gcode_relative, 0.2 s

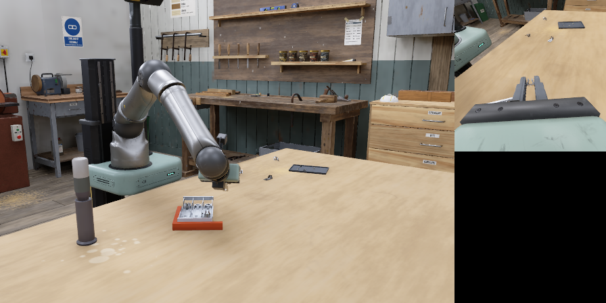R 540 -44 82, -43 77 -47, 88 48 0, 16. Base. Camera 1270 -964 430, -60 77 -22, 79 61 0

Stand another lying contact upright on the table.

G91 G1 X0.0 Y0.0 Z0.0 A0.0 B0.0 C0.0 S13.3
M100 (base) 0.6 52.5 0.0
